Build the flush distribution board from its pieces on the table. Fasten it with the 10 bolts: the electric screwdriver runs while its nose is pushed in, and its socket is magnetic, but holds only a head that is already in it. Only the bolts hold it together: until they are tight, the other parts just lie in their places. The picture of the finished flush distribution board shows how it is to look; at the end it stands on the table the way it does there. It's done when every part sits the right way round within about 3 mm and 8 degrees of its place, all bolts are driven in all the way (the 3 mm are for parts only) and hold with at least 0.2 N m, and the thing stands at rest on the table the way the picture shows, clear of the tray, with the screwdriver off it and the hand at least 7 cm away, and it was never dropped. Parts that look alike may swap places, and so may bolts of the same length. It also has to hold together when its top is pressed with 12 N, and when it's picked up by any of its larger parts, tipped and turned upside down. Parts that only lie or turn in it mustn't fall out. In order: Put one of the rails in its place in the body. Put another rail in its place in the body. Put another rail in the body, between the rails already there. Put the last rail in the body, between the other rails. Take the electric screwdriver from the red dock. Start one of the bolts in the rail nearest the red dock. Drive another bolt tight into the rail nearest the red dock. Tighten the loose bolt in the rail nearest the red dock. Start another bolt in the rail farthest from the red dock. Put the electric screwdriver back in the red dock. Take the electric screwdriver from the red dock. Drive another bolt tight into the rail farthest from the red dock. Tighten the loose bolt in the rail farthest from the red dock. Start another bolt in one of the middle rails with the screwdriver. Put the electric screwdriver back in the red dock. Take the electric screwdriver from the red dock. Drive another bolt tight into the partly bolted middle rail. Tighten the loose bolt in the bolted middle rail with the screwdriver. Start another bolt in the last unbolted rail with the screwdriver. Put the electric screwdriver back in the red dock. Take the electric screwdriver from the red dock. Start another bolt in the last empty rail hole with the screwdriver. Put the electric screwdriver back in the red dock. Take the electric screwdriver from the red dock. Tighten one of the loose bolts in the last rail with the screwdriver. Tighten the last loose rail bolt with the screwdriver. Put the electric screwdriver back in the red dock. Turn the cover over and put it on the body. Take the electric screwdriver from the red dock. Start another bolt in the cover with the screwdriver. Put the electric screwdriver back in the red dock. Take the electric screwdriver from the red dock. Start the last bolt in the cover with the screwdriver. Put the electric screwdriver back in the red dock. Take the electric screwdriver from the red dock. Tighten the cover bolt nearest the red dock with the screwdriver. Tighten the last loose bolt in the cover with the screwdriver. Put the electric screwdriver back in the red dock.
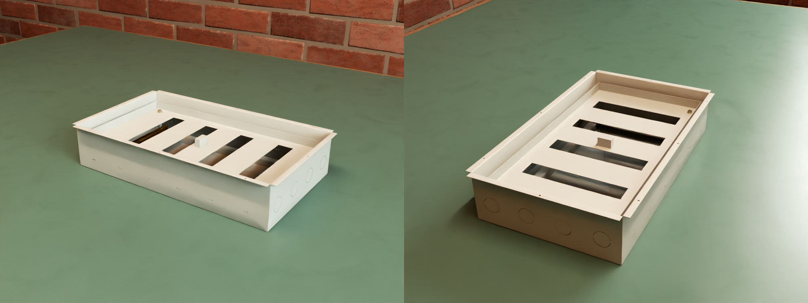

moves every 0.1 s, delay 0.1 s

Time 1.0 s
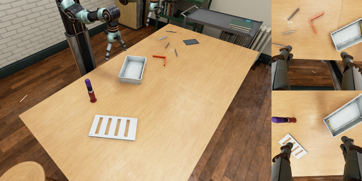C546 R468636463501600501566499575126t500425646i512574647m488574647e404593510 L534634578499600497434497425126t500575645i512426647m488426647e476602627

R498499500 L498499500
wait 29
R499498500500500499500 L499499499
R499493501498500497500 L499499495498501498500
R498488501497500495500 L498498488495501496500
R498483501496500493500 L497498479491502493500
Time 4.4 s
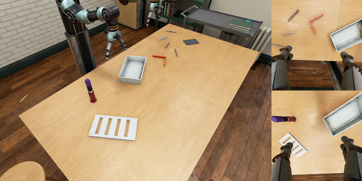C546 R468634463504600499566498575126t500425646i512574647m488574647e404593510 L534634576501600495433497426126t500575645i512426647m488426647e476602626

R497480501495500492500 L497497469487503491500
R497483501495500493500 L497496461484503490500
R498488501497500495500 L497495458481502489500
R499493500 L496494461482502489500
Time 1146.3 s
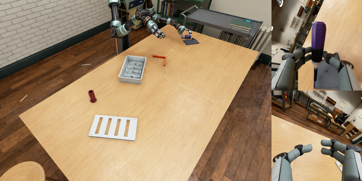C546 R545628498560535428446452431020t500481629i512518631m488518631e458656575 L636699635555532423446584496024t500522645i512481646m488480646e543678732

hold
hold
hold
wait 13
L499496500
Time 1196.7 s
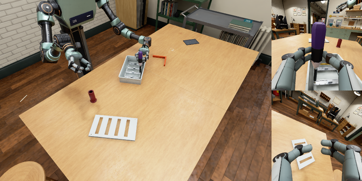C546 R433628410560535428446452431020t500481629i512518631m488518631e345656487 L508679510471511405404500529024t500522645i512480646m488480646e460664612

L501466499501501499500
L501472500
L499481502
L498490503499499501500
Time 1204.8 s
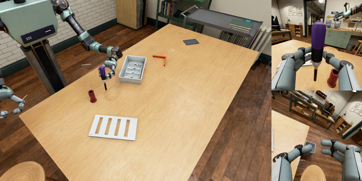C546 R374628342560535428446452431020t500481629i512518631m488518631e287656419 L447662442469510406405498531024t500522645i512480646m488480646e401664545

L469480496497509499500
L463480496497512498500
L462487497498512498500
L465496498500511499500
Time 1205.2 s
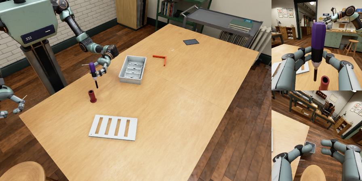C546 R374628342560535428446452431020t500481629i512518631m488518631e287656419 L432655440456507411411502545024t500522645i512480646m488480646e397665542

L473502499501509500500
L482504500502506500500
L491505501
L496501501500501501500
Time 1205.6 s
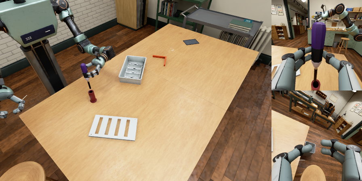C546 R374628342560535428446452431020t500481629i512518631m488518631e287656419 L422656439446509416416501554024t500522645i512480646m488480646e393667539

hold
hold
hold
hold
hold
hold
hold
hold
hold
hold
hold
Lt500477490
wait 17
L500499502
L500502501
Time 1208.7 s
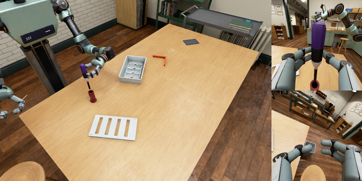C546 R374628342560535428446452431020t500481629i512518631m488518631e287656419 L421657439446509417416500555024t500522645i512480646m488480646e393667539

L500506501
L499513501
L500520502
L500525502
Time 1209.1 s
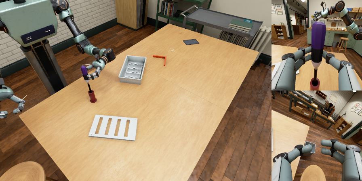C546 R374628342560535428446452431020t500481629i512518631m488518631e287656419 L421662439446509417416500555024t500522645i512480646m488480646e392667539

L500529502
L499531501
L499529501
L499523501
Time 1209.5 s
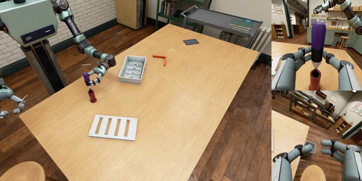C546 R374628342560535428446452431020t500481629i512518631m488518631e287656419 L421675439446509417416500555024t500522645i512480646m488480646e392668540

L499516501
L499508501
L499504502501500499500
hold
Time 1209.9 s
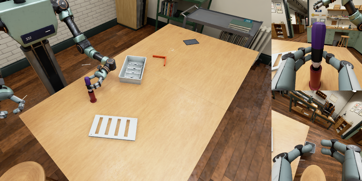C546 R374628342560535428446452431020t500481629i512518631m488518631e287656419 L421682439446509416416500555024t500522645i512480646m488480646e392667539

L499499501500500500500
hold
L500498501
hold
hold
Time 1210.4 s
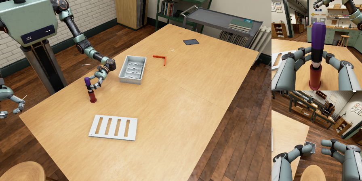C546 R374628342560535428446452431020t500481629i512518631m488518631e287656419 L421682439446509417416500555024t500522645i512480646m488480646e392667539

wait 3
L500499501
L500501501
L500502501
L500503501
L499504501
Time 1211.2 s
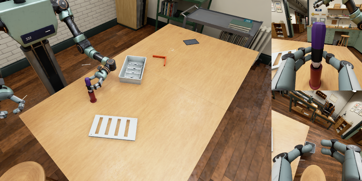C546 R374628342560535428446452431020t500481629i512518631m488518631e287656419 L422683439446509417416500555024t500522645i512480646m488480646e392667539

L499505501
L499504501
hold
L500500502t500478491m500517494
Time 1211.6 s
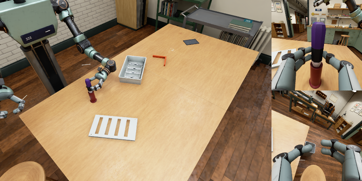C546 R374628342560535428446452431020t500481629i512518631m488518631e287656419 L421686439446509417416500555024t500522645i512480646m488480646e392667539

L500500501t500488496i500509497m500509497
Lt500499500i500501500m500501500
Lt500501500i500499500m500499500
Lt500502500i500497500m500497500
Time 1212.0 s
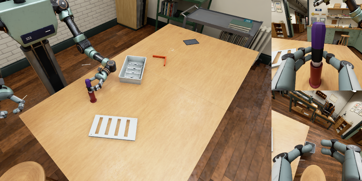C546 R374628342560535428446452431020t500481629i512518631m488518631e287656419 L421686439446509417416500555026t500523646i512480647m488480646e392667539

Lt500502500i500497500m500497500
hold
hold
hold
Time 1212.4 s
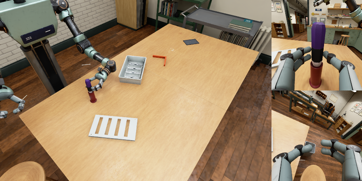C546 R374628342560535428446452431020t500481629i512518631m488518631e287656419 L422686439446509417416500555031t500525646i512477647m488477646e392667539

Lt500507500i500492500m500493500
Lt500510500i500489500m500490501
hold
Lm500494500
hold
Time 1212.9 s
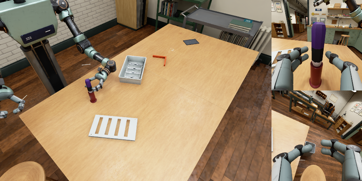C546 R374628342560535428446452431020t500481629i512518631m488518631e287656419 L422686439446509417416500555048t500534646i512468647m488469647e392667539

hold
Lt500506500i500494500m500493500
hold
hold
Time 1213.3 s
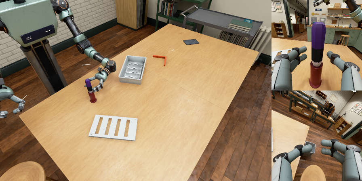C546 R374628342560535428446452431020t500481629i512518631m488518631e287656419 L422686439446509417416500555057t500538646i512464647m488464647e392667539

hold
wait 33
L500499502
L500500503499500501500
L500500504
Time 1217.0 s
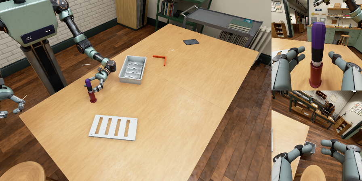C546 R374628342560535428446452431020t500481629i512518631m488518631e287656419 L422686439446509417416500555063t500541646i512460647m488460647e392667539

L500501503498501501500
L499501501498501502500
L498500499
L497499498
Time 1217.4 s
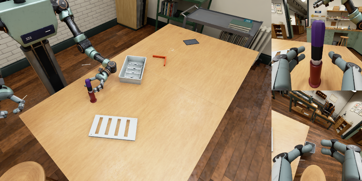C546 R374628342560535428446452431020t500481629i512518631m488518631e287656419 L422687439445506417417499555063t500541646i512460647m488460647e393666538

L497499498499500500500
hold
hold
hold
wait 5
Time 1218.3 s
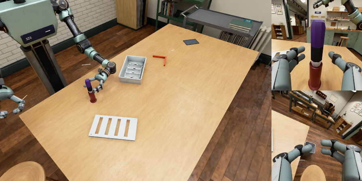C546 R374628342560535428446452431020t500481629i512518631m488518631e287656419 L421687438445505417417500555063t500541646i512460647m488460647e393666538

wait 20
L500499501
Lt500495500i500505500m500505500
hold
Lt500495500i500505500m500505500
Lt500495500i500505500m500505500
Lt500495500i500505500m500505500
